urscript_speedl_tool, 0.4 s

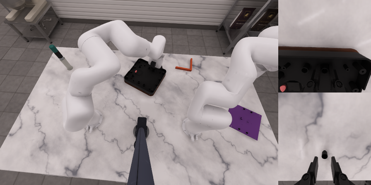R 780 728 479, 0 100 0, 8 0 100, 32. L 120 735 571, 0 100 0, 87 0 -49, 20. Camera 787, 0 90 44, 100 0 0

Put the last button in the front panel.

speedl(in_tool([0.009, -0.001, 0.035, 0.00, 0.00, 0.00]), a=5) # right
rq_move(164) # right
speedl(in_tool([-0.002, -0.008, -0.065, 0.00, 0.00, 0.00]), a=5) # left
rq_move(162) # left
